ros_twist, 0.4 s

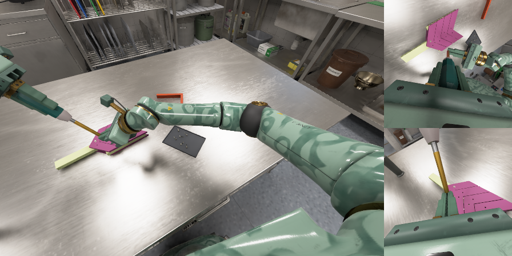R 545 166 94, 29 79 -54, 94 -35 -1, 3. L 576 251 223, -19 -49 -85, -29 -80 52, 30. Base. Head -18 52. Camera 185 -23 498, 58 -20 -79, -32 -95 0

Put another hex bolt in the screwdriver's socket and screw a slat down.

right_twist: {linear: {x: -0.002, y: -0.005, z: -0.007}, angular: {x: 0.00, y: 0.00, z: 0.00}}
right_gripper: {position: 0.018}
left_twist: {linear: {x: 0.000, y: 0.000, z: 0.000}, angular: {x: 0.00, y: 0.00, z: 0.00}}
left_gripper: {position: 0.000}
cmd_vel: {linear: {x: 0.000, y: 0.000}, angular: {z: 0.000}}
head: {pan: 0.00, tilt: 0.00}
